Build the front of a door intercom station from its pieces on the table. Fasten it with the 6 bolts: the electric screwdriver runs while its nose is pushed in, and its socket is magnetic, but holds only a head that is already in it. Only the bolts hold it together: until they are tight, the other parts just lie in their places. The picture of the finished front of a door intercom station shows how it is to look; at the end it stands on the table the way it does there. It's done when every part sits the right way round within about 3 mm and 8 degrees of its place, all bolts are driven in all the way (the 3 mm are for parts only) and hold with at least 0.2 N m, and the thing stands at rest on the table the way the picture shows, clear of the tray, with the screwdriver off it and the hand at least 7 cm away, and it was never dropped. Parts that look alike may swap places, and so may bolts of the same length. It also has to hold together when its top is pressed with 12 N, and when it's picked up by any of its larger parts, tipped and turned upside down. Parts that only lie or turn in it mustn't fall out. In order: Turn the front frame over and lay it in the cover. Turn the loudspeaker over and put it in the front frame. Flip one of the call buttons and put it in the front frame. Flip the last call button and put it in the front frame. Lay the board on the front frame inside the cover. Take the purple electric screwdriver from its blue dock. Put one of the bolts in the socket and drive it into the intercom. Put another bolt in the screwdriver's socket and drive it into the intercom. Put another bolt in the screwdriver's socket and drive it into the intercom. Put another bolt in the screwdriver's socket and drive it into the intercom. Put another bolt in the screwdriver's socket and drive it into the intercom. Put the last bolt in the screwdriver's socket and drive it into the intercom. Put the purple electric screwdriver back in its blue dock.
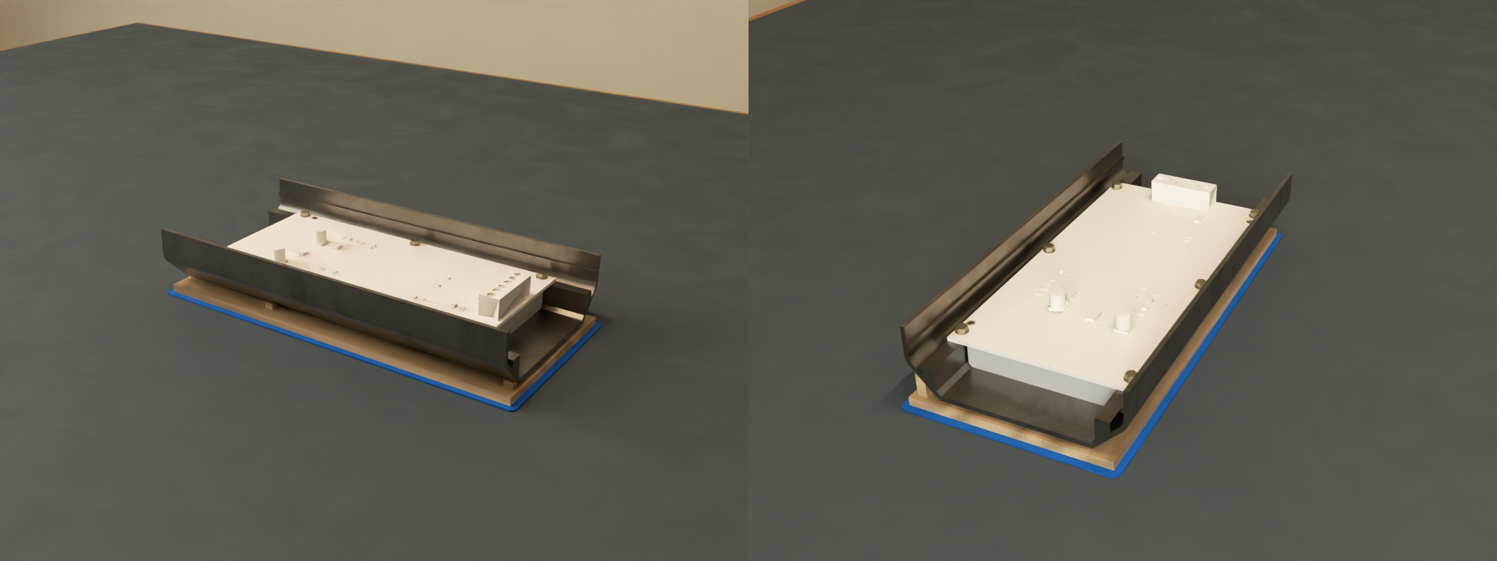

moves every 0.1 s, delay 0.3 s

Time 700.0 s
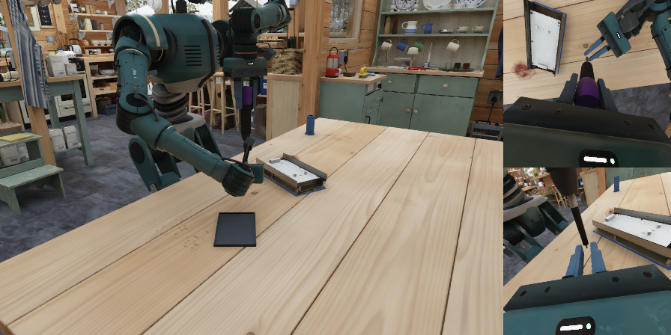C521 R493586483507523597600500493014e427540454 L493542484500600500417500445034e517479555

R500497490 L513493511500508500500
R500493484 L520498517500512500500
R499486477 L528505523500516500500e525498523
R498480475 L533510527500519500500
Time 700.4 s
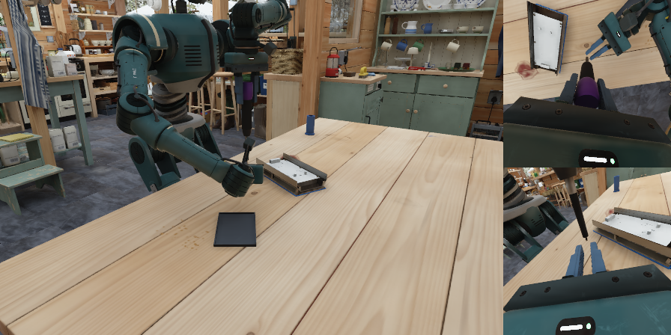C521 R493586482507523597600500493014e427540454 L494539485500600500415500447034e518478556

R498477477 L533513527500520500500
R499478480 L530516525501518500500
R499483485 L525517520501514500500
R499490492 L518516514500510500500
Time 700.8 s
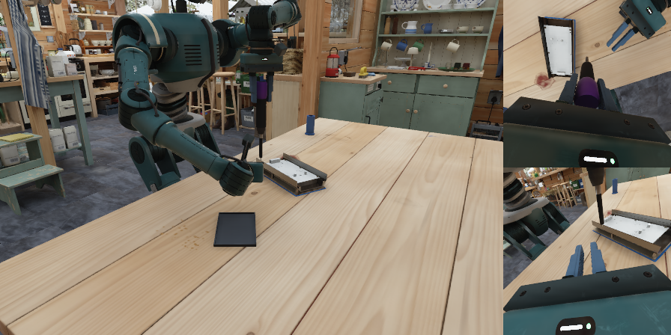C521 R493580473507523597600500493014e429536453 L506541495500600499405500468034e529477566

R499495497 L510514508500506500500
L504510504500503500500
R500500500 L501506501
L500504501
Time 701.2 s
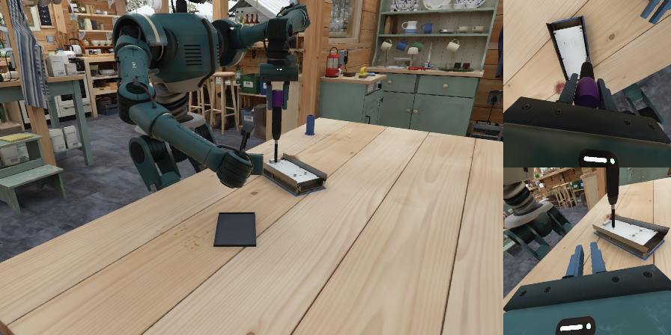C521 R492573467507523597600500493014e429533451 L517548504500600499400500490034e537482575

hold
L500499500
hold
hold
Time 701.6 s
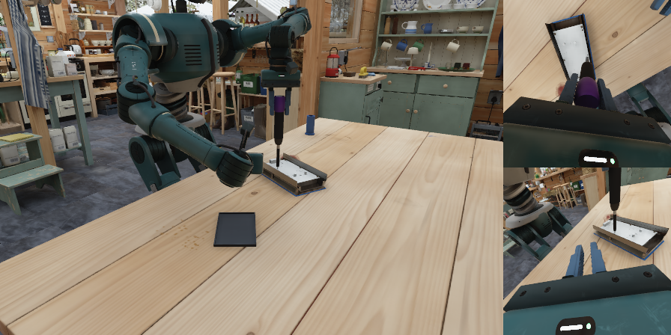C521 R492573466507523597600500493014e429533451 L518552505500600499400500493034e538484576

hold
hold
hold
hold
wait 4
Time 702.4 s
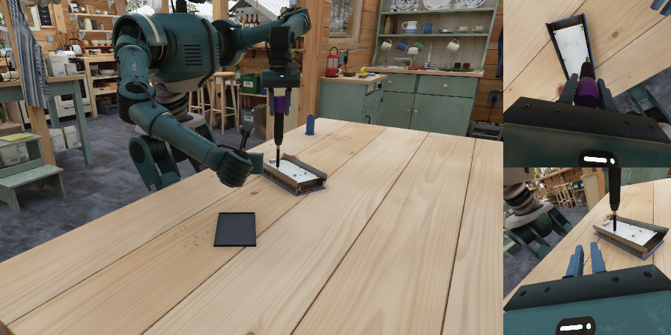C521 R492573466507523597600500493014e429533451 L518552505500600499400500493034e538484576

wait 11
L500500499
L500501498
L500502497
L500502497
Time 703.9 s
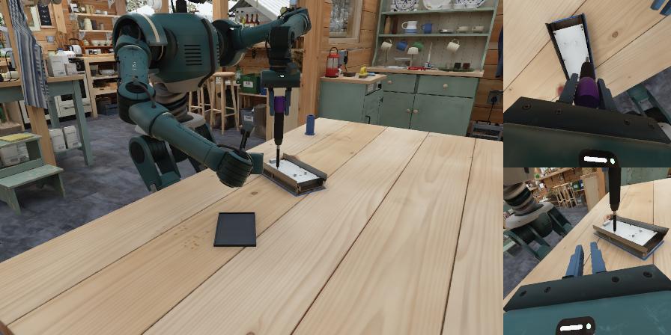C521 R492573466507523597600500493014e429533451 L518552505500600499400500493034e538484576

L499502498
L499502499
hold
L500500500
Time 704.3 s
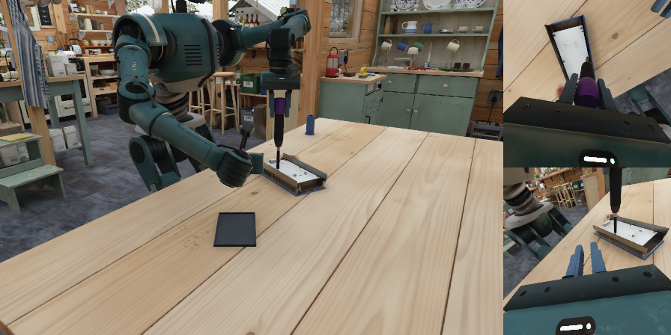C521 R492573466507523597600500493014e429533451 L518554503500600499400500493034e537485575

L500500500
L500500500
L500500500
hold
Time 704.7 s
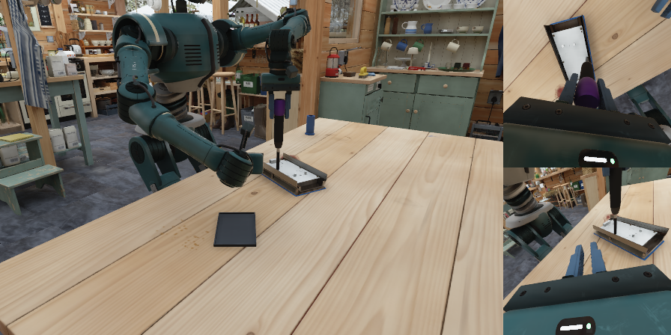C521 R492573466507523597600500493014e429533451 L518554503500600499400500493034e537485575

hold
L500499500
L500500500
hold
L500500500
hold
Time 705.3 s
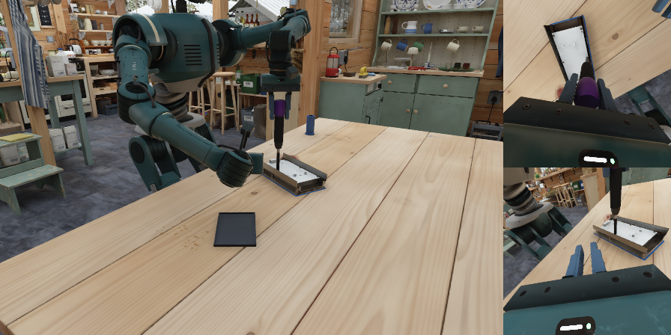C521 R492573466507523597600500493014e429533451 L518555503500600499400500493034e537485575

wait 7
L500500500
hold
L500501500
L500502500
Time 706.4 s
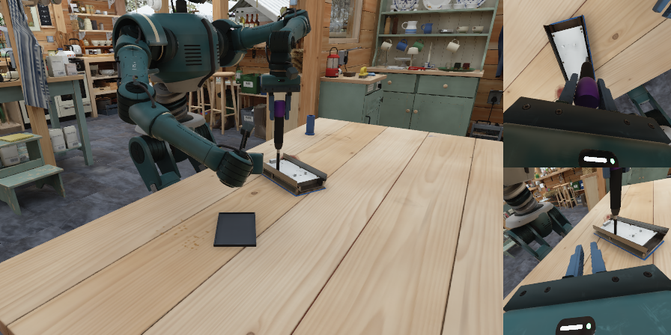C521 R492573466507523597600500493014e429533451 L518555503500600499400500493034e537486575

L500503500
L500504500
L500505500
L500506500
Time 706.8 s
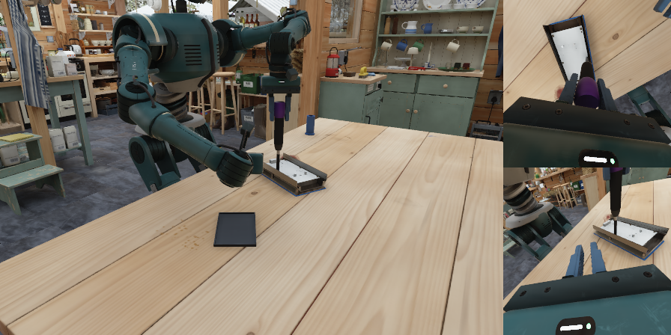C521 R492573466507523597600500493014e429533451 L518556503500600499400500493034e537486574

L500507500
hold
L500506500
hold
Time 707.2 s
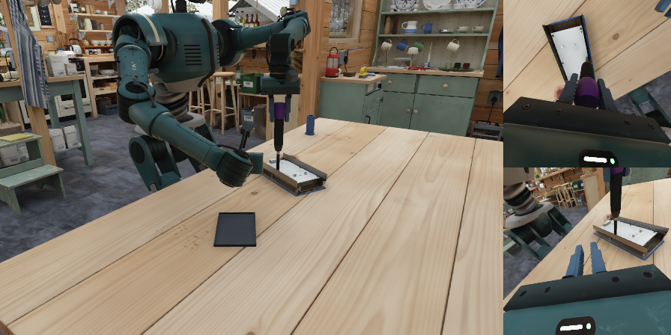C521 R492573467507523597600500493014e429533451 L518557503500600500400500493034e537486574

L501506501
hold
L500506501
hold
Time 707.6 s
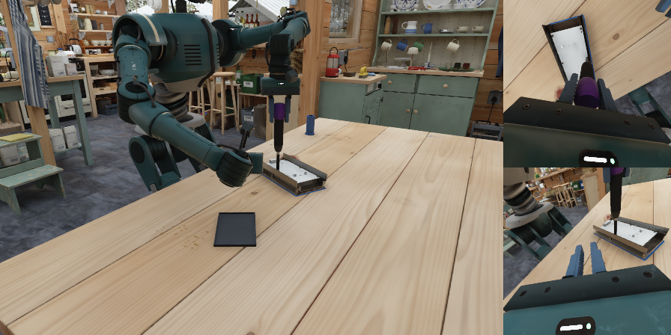C521 R492573467507523597600500493014e429533451 L518557503500600500400500493034e537487574

L500506500
L501506500
hold
L500506500
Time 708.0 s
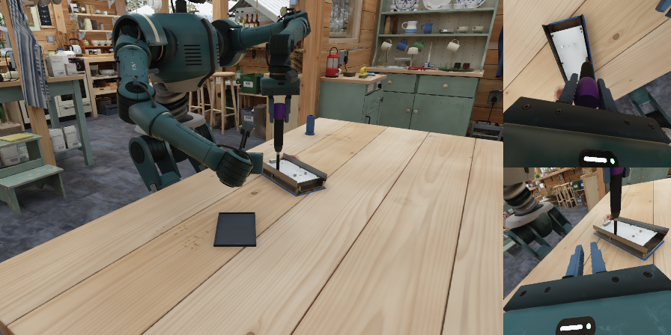C521 R492573467507523597600500493014e429533451 L518557503500600499400500492034e538487574

hold
hold
hold
hold
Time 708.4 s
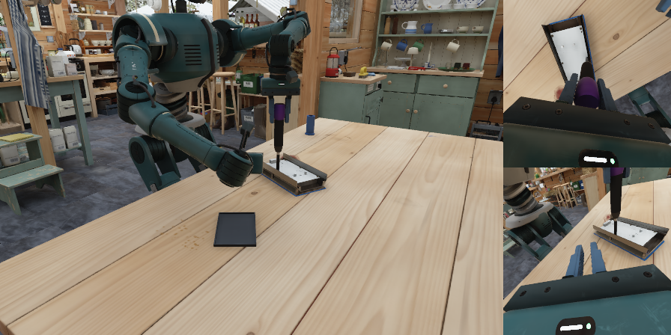C521 R492573467507523597600500493014e429533451 L518558503500600500400500493034e537487574

hold
hold
hold
hold
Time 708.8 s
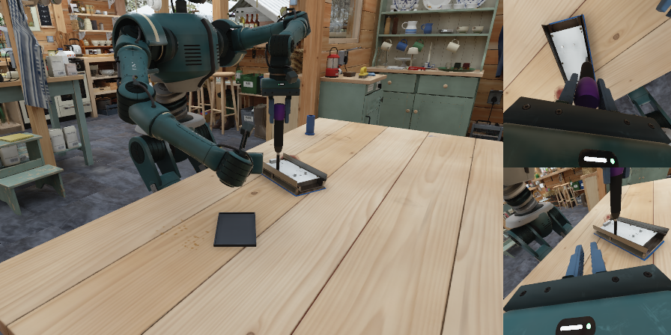C521 R492573467507523597600500493014e429533451 L518558503500600500400500493034e537487574

hold
hold
hold
hold
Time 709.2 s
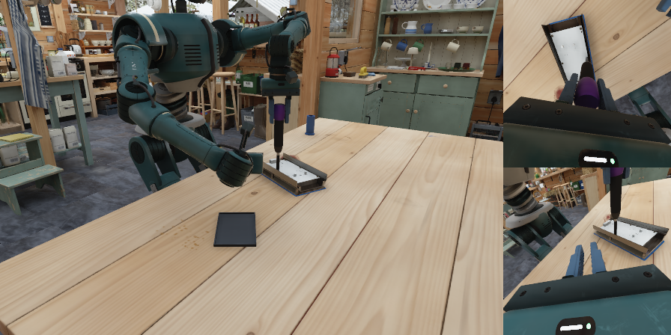C521 R492573467507523597600500493014e429533451 L518558503500600500400500493034e537487574

hold
hold
hold
hold
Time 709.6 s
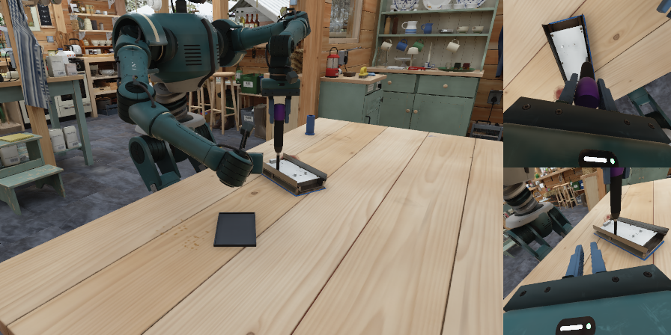C521 R492573467507523597600500493014e429533451 L518558503500600500400500492034e537487574

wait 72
L500503500
L500501500
L500498500
L500495501
L500490501
